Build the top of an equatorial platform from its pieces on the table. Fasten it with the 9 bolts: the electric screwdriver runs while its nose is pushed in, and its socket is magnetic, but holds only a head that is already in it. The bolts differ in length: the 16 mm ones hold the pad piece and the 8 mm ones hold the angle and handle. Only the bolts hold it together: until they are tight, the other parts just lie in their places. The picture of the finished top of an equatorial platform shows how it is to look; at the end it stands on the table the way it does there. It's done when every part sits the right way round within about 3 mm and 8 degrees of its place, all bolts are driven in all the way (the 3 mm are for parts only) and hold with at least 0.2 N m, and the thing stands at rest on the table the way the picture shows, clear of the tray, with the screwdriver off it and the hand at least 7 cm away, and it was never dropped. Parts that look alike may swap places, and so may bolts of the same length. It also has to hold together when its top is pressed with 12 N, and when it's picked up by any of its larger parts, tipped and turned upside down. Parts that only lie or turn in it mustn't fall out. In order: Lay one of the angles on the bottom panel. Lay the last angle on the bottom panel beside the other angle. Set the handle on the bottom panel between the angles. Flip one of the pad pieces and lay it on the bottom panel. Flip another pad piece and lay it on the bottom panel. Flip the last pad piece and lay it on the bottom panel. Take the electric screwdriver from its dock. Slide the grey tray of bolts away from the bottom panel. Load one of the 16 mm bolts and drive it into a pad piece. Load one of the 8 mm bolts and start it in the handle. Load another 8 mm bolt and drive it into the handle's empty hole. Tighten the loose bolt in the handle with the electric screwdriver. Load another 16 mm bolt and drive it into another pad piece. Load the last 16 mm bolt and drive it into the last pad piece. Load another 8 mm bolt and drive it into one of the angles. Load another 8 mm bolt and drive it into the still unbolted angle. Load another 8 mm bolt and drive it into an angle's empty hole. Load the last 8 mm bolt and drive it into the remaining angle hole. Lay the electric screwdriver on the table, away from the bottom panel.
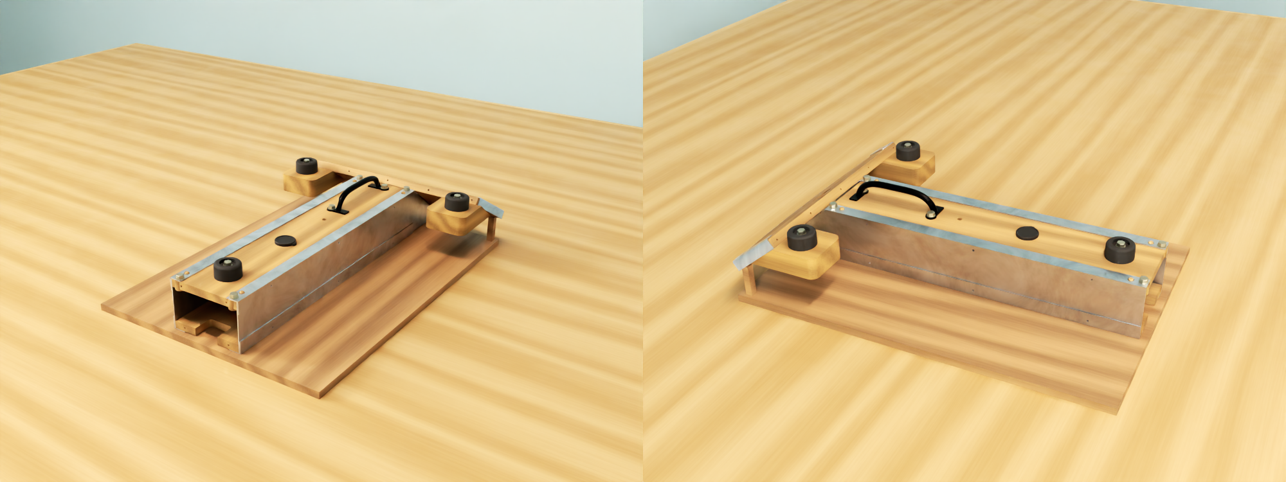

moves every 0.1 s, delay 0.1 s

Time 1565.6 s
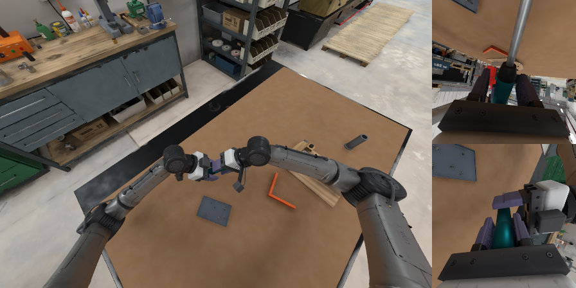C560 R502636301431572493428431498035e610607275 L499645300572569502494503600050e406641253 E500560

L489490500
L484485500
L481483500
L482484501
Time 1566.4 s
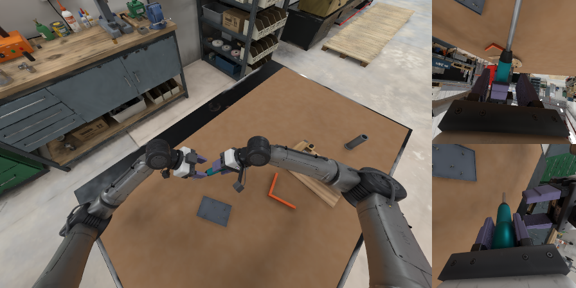C560 R502636301431572493428431498035e610607275 L488635300572569502494503600050e397635253 E500560

hold
hold
hold
hold
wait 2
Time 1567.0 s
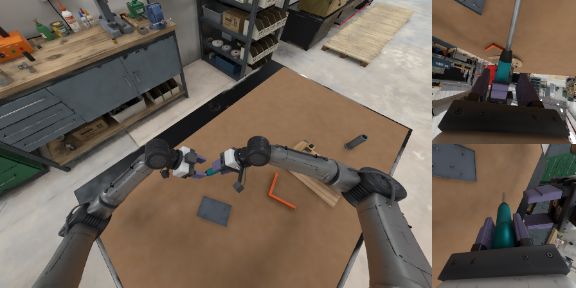C560 R502636301431572493428431498035e610607275 L488635300572569502494503600050e397635253 E500560

hold
hold
hold
hold
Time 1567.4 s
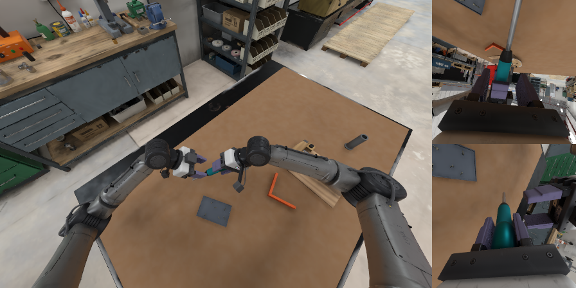C560 R502636301431572493428431498035e610607275 L488635300572569502494503600050e397635253 E500560

hold
hold
hold
hold
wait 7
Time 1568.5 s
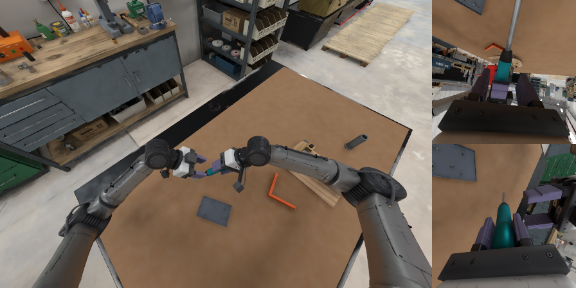C560 R502636301431572493428431498035e610607275 L488635300572569502494503600050e397635253 E500560

hold
hold
hold
hold
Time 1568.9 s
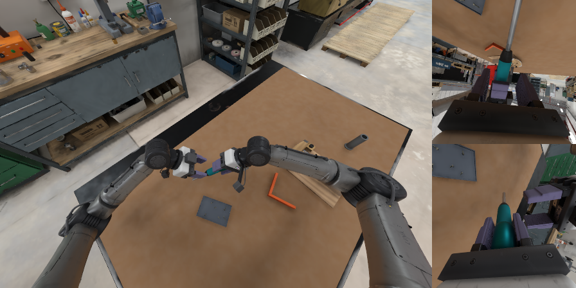C560 R502636301431572493428431498035e610607275 L488635300572569502494503600050e397635253 E500560

hold
hold
hold
hold
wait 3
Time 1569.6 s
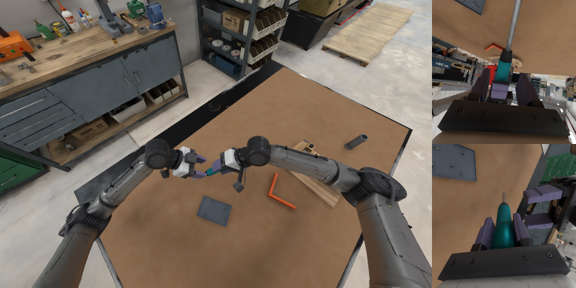C560 R502636301431572493428431498035e610607275 L488635300572569502494503600050e397635253 E500560

hold
hold
hold
hold
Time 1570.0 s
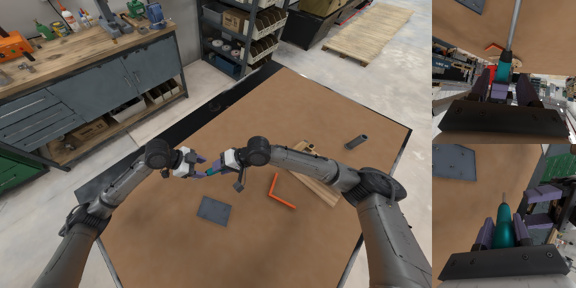C560 R502636301431572493428431498035e610607275 L488635300572569502494503600050e397635253 E500560

hold
hold
hold
hold
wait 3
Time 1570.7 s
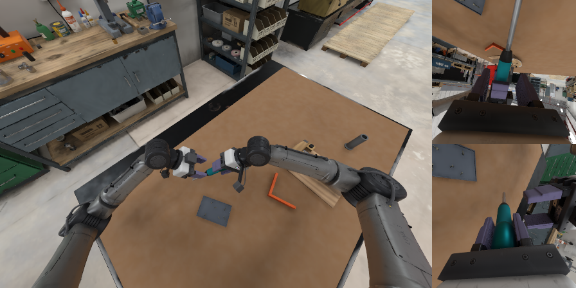C560 R502636301431572493428431498035e610607275 L488635300572569502494503600050e397635253 E500560

hold
hold
hold
hold
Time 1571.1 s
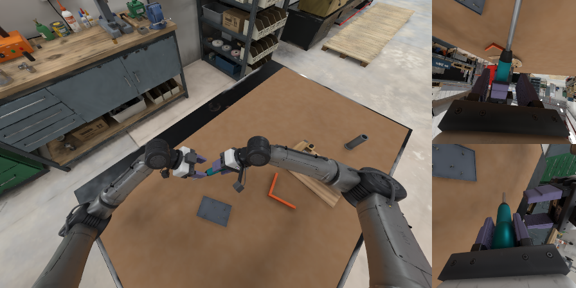C560 R502636301431572493428431498035e610607275 L488635300572569502494503600050e397635253 E500560

hold
hold
hold
hold
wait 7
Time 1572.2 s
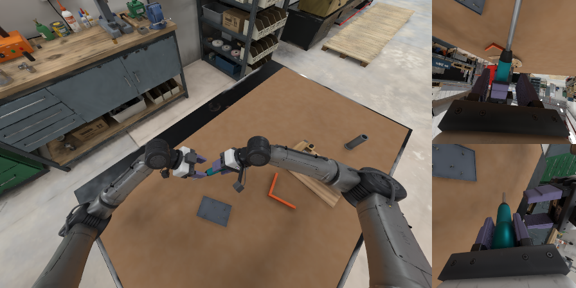C560 R502636301431572493428431498035e610607275 L488635300572569502494503600050e397635253 E500560

hold
hold
hold
hold
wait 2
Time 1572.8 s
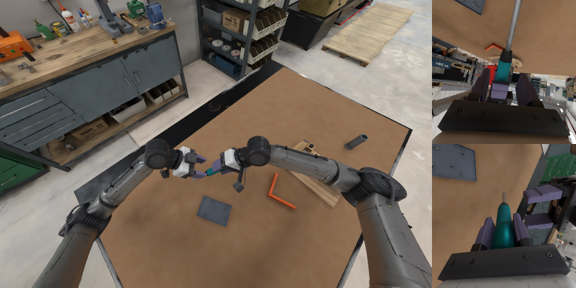C560 R502636301431572493428431498035e610607275 L488635300572569502494503600050e397635253 E500560

hold
hold
hold
hold
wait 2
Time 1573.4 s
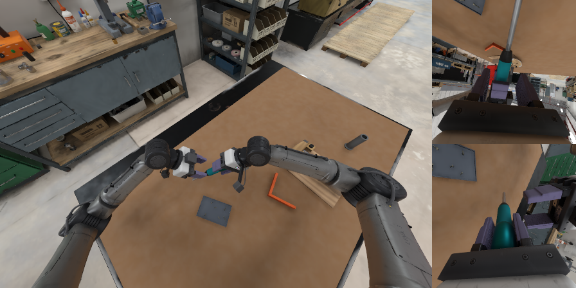C560 R502636301431572493428431498035e610607275 L488635300572569502494503600050e397635253 E500560

hold
hold
hold
hold
hold
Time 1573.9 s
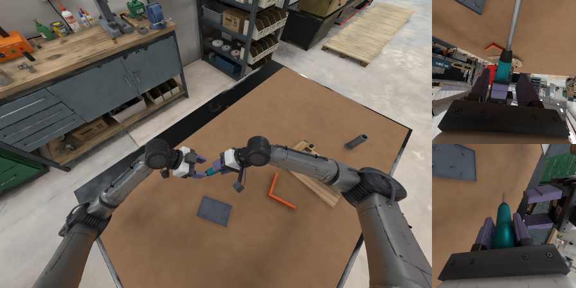C560 R502636301431572493428431498035e610607275 L488635300572569502494503600050e397635253 E500560

hold
hold
hold
hold
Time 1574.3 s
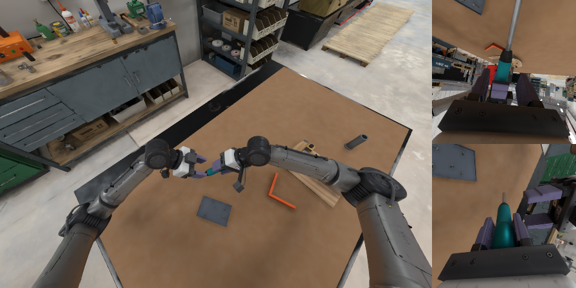C560 R502636301431572493428431498035e610607275 L488635300572569502494503600050e397635253 E500560

hold
hold
hold
hold
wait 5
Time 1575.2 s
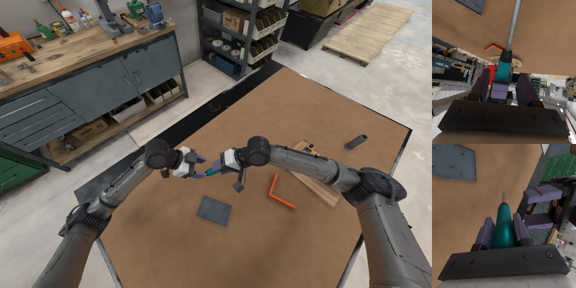C560 R502636301431572493428431498035e610607275 L488635300572569502494503600050e397635253 E500560

hold
hold
hold
hold
hold
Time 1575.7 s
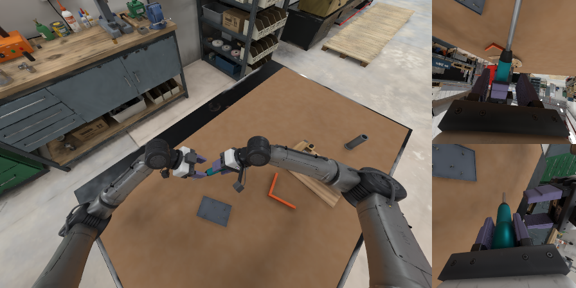C560 R502636301431572493428431498035e610607275 L488635300572569502494503600050e397635253 E500560

hold
hold
hold
hold
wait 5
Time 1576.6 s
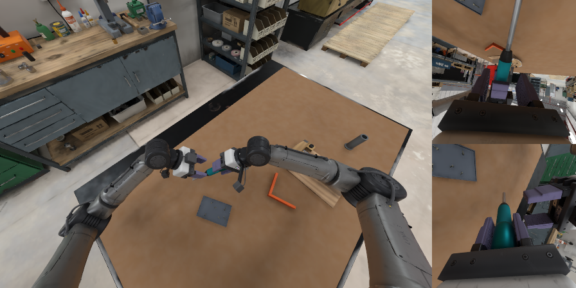C560 R502636301431572493428431498034e610607275 L488635300572569502494503600050e397635253 E500560

hold
hold
hold
hold
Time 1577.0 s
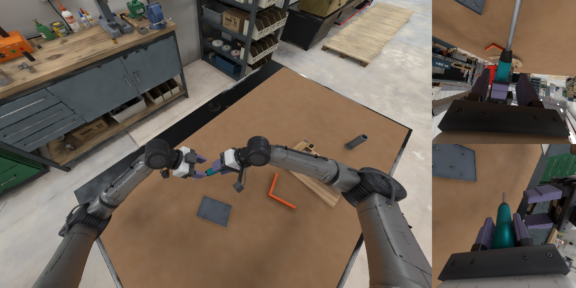C560 R502636301431572493428431498034e610607275 L488635300572569502494503600050e397635253 E500560

hold
hold
hold
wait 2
Re501496500
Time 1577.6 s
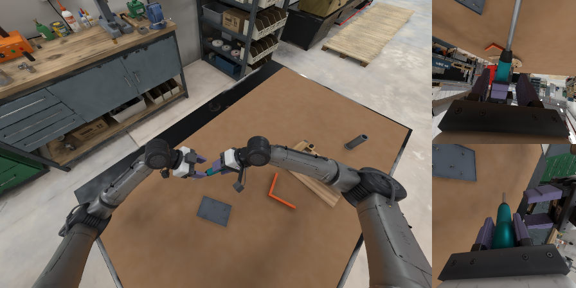C560 R502636301431572493428431498034e610607275 L488635300572569502494503600050e397635253 E500560

R503497501
R506493501
R510489500
R515483500
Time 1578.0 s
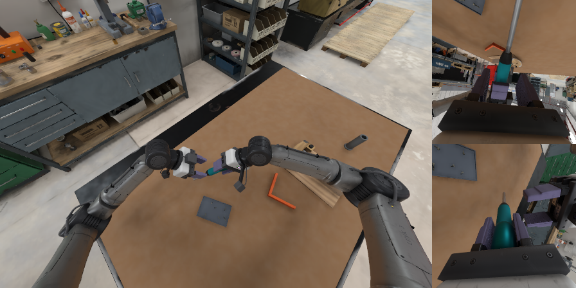C560 R504633300431572494428431499034e611603272 L488633299572569501496503600050e397633253 E500560

R520478503
R523476505
R520478505
R516483503
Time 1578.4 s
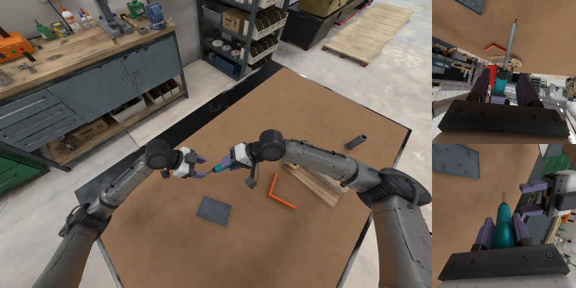C560 R511627302431572493428431498034e618601273 L488635300572569502494503600050e397635252 E500560

R511488502
R507492501
R503496500
hold
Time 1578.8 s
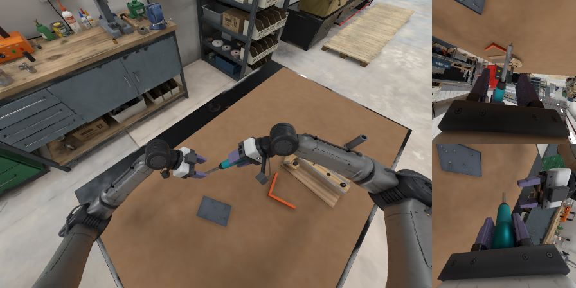C560 R517621303431572493428431498034e621598271 L488636300572569502494503600050e397635252 E500560

hold
R500499500500500501500
hold
hold
